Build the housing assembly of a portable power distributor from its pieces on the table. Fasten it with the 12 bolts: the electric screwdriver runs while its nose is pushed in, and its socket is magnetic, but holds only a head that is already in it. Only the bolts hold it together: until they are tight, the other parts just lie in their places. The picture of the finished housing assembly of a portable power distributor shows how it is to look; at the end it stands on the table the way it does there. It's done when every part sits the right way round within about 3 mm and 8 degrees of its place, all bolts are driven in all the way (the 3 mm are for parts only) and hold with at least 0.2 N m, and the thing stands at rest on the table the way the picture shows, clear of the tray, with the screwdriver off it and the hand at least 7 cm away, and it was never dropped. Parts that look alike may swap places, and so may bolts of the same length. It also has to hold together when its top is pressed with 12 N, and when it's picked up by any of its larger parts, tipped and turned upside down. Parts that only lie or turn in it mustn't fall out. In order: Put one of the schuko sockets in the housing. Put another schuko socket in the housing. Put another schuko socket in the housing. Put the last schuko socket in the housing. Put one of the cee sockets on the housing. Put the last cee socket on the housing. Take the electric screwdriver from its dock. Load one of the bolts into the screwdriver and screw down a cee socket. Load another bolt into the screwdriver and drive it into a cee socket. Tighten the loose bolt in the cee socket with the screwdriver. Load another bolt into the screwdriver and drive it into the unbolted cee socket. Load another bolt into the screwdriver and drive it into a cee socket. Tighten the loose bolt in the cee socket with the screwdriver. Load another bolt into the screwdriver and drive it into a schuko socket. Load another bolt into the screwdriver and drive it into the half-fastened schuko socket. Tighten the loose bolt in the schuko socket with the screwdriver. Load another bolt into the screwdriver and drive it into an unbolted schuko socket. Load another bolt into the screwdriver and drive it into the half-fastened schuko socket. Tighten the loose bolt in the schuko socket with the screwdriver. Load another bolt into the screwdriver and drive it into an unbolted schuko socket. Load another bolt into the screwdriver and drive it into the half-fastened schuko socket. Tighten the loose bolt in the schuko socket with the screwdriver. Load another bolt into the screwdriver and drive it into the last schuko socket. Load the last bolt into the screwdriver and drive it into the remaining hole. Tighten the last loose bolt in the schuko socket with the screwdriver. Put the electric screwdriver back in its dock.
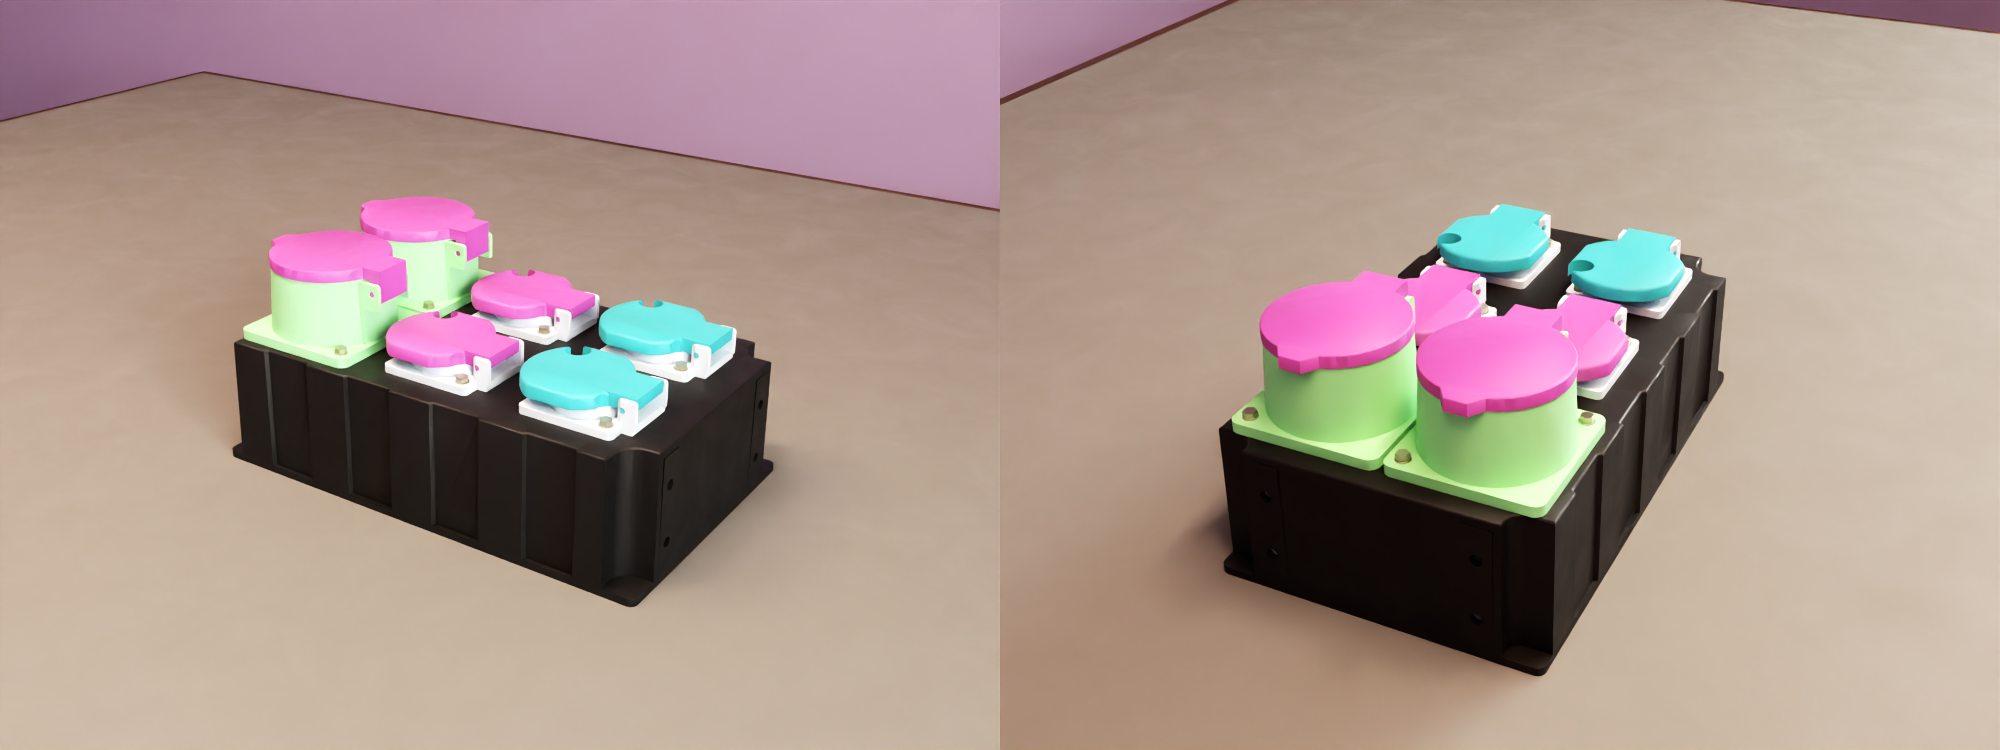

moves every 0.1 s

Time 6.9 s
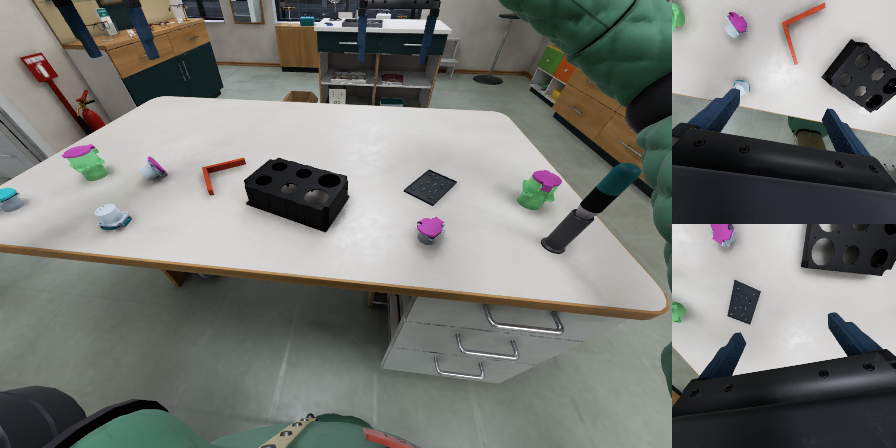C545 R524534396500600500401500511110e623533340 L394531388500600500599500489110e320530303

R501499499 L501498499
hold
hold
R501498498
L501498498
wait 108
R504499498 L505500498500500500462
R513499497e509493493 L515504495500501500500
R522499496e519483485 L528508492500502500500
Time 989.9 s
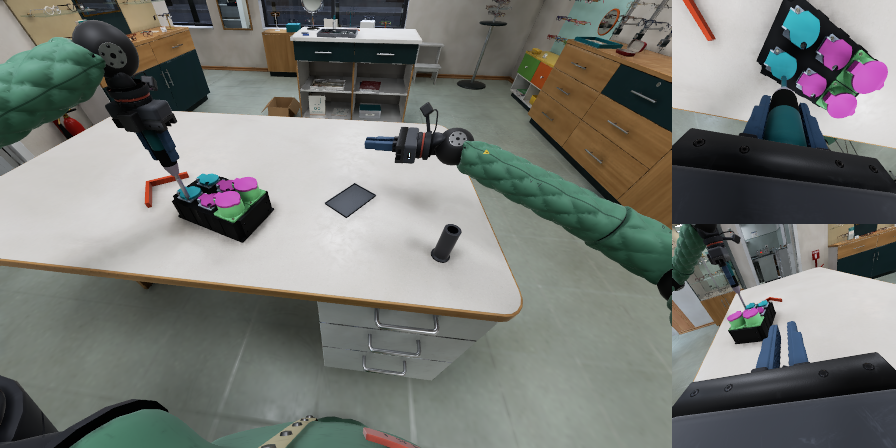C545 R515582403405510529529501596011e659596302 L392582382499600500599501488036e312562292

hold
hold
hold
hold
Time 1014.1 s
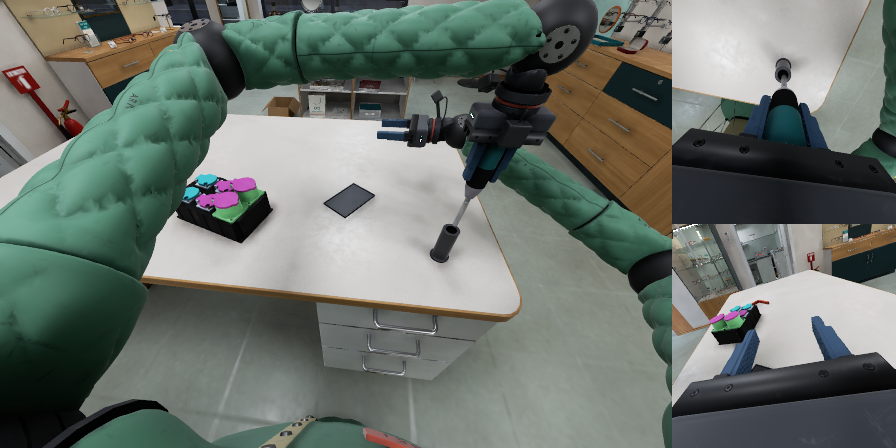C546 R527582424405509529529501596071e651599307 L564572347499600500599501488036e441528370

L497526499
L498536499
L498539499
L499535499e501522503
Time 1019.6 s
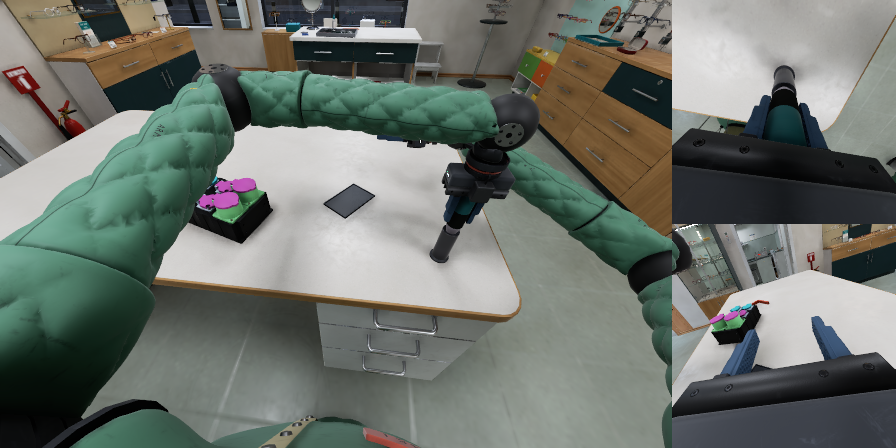C546 R527582424405509529529501596071e651600306 L563600347499600500599501488036e440543372

L500498499500500500526
hold
hold
hold
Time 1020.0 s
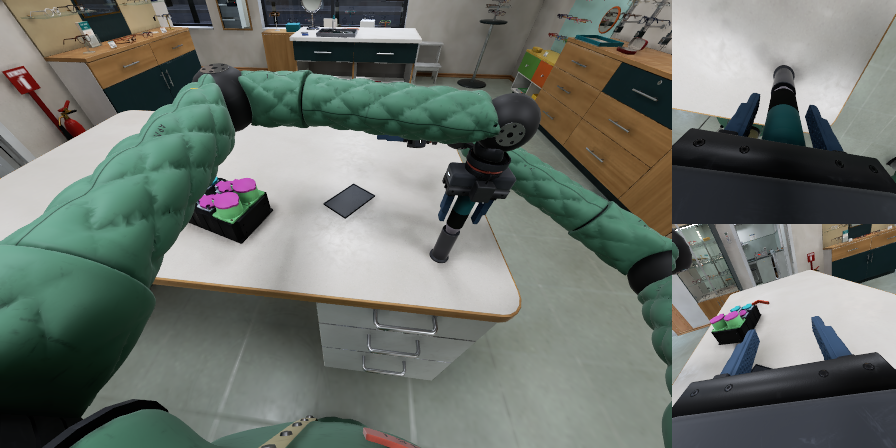C546 R527583424405509529529501596071e651600307 L563600347499600500599501488062e441543372

L498493499
L498482499
L499470499
L499462499
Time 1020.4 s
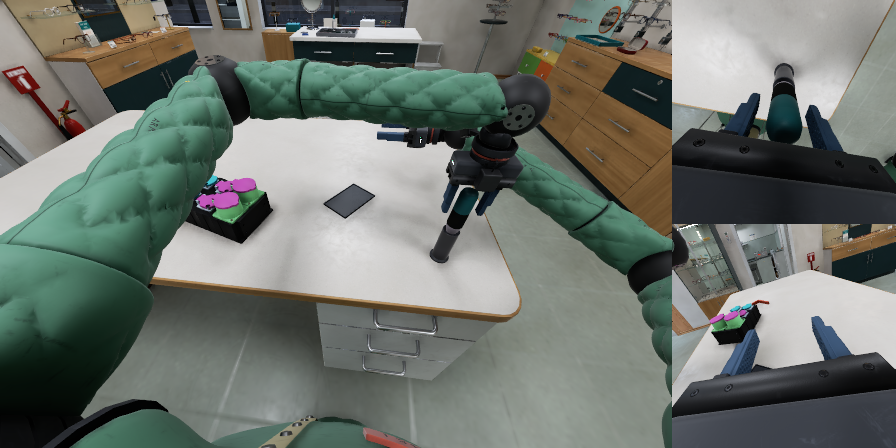C546 R527583424405509529529501596071e651600306 L563593347499600500599501488062e440540372

L499458499
L499460499
L499466499e502484498
L499473500
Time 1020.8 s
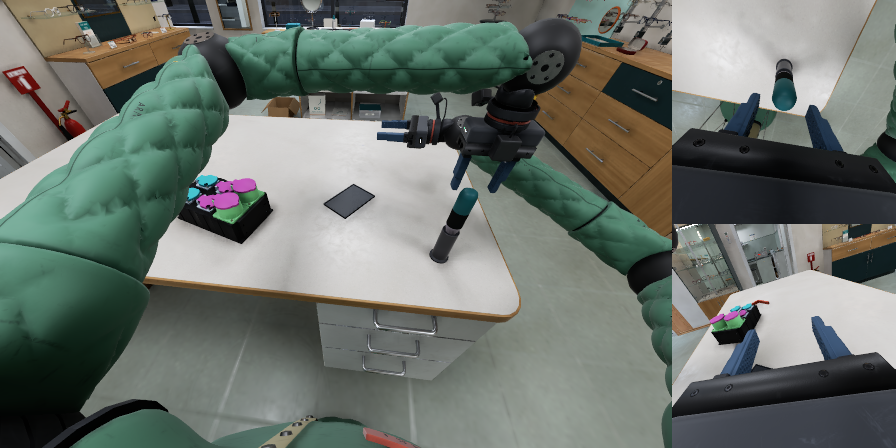C546 R527583424405509529529501596071e651600306 L563578347499600500599501488062e441532371

L499478500
L499486499
L499492498
hold
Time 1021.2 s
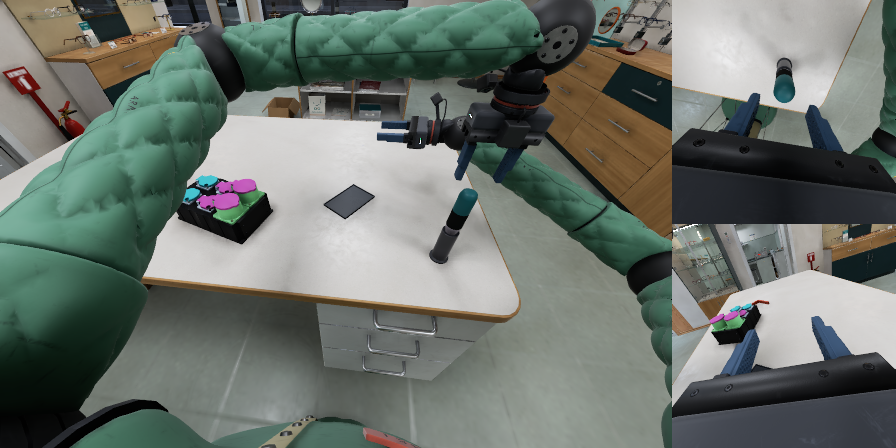C546 R527583424405509529529501596071e651600306 L563572347499600500599501488062e441528370

L499498499
hold
hold
hold
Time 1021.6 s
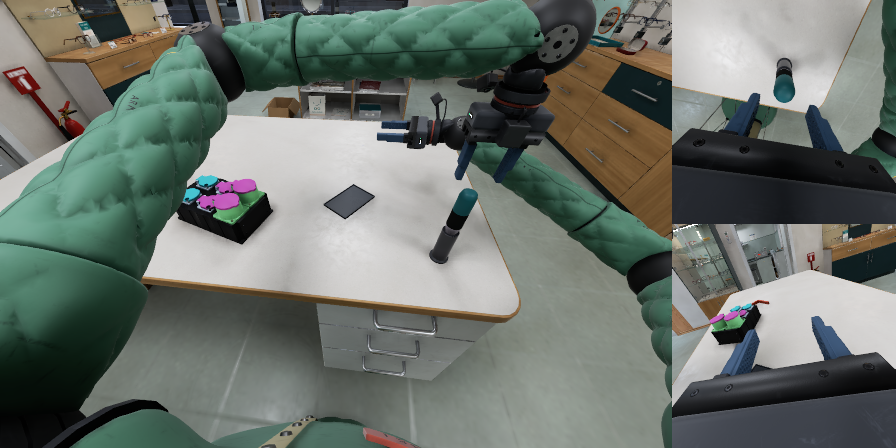C546 R527583424405509529529501596071e651600306 L563572347499600500599501488062e441528370

hold
hold
hold
hold
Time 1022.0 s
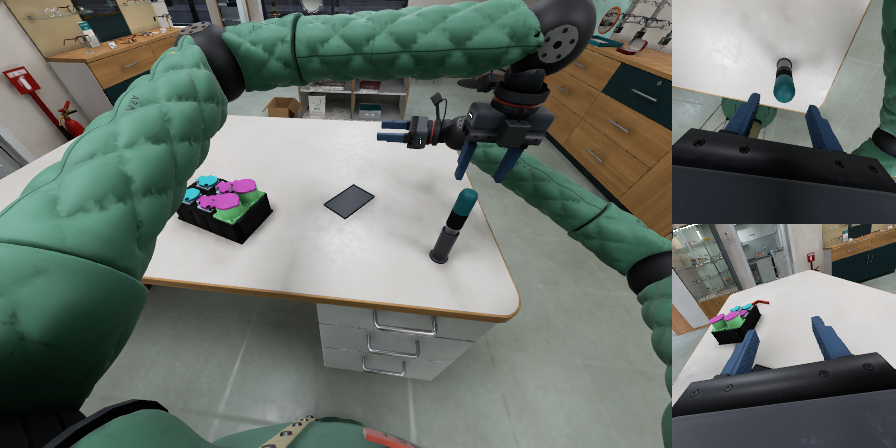C546 R527583424405509529529501596071e651600306 L563572347499600500599501488062e441528370

done
